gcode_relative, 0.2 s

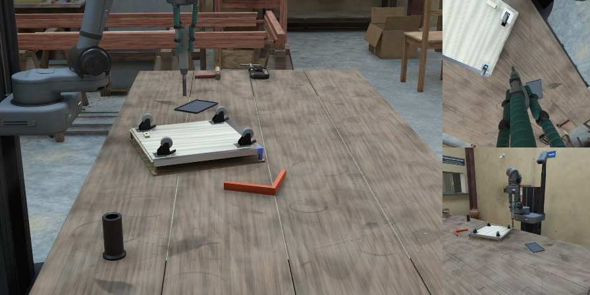R 481 186 264, -1 1 -100, -100 0 1, 33. Base. Camera 629 -1878 649, -1 94 -33, 100 1 -1

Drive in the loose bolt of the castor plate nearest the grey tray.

G91 G1 X16.0 Y-19.7 Z1.1 A0.1 B-0.1 C-14.9 S19.2
